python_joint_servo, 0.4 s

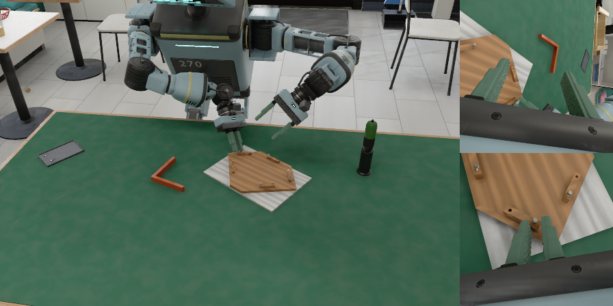R joints 117 -12 -111 98 34 -70 74, 444 197 799, 62 36 -70, 71 -64 29, 15. L joints 124 71 -90 93 -48 58 5, 575 317 984, 33 -72 -61, -26 -69 67, 69. Torso joints 353. Base. Camera 1769 449 1752, -79 -17 -59, -18 98 -4
right.servo_j([2.046, -0.204, -1.944, 1.706, 0.599, -1.219, 1.298])
right.gripper.move(0.015)
left.servo_j([2.169, 1.234, -1.563, 1.621, -0.846, 1.008, 0.081])
left.gripper.move(0.069)
torso.move(0.353)
base.move(0.000, 0.000, 0.000)

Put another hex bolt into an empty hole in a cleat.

right.servo_j([2.096, -0.123, -1.902, 1.810, 0.678, -1.237, 1.284])
left.servo_j([2.164, 1.233, -1.565, 1.620, -0.846, 1.005, 0.078])
torso.move(0.354)
